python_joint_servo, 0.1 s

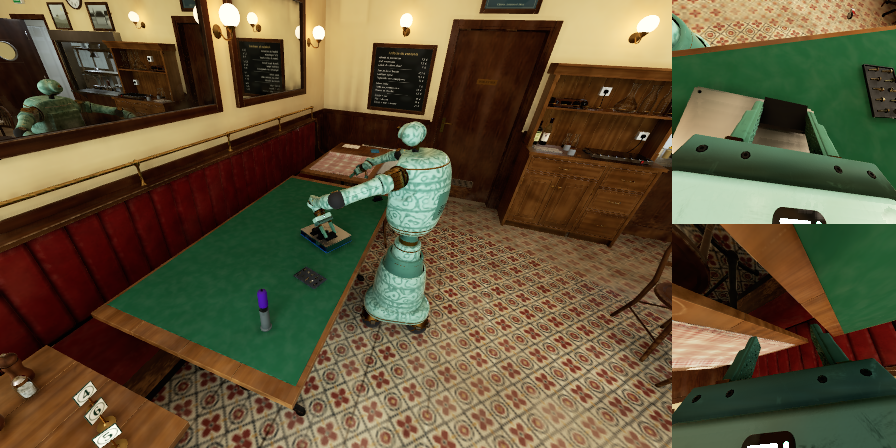R joints 86 35 -114 45 -109 24 31, 732 -415 108, 70 -8 -71, 12 99 0, 71. L joints 73 59 -95 85 143 -136 68, 325 423 92, -70 12 -71, 18 98 -1, 57. Torso joints 330. Base. Camera -512 1516 996, 50 -69 -52, -79 -61 4
right.servo_j([1.498, 0.619, -1.997, 0.778, -1.897, 0.411, 0.547])
right.gripper.move(0.071)
left.servo_j([1.273, 1.038, -1.652, 1.489, 2.503, -2.366, 1.183])
left.gripper.move(0.057)
torso.move(0.330)
base.move(0.000, 0.000, 0.000)

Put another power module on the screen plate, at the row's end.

right.servo_j([1.498, 0.618, -1.996, 0.777, -1.896, 0.411, 0.545])
left.servo_j([1.266, 1.035, -1.651, 1.486, 2.494, -2.360, 1.181])
left.gripper.move(0.047)
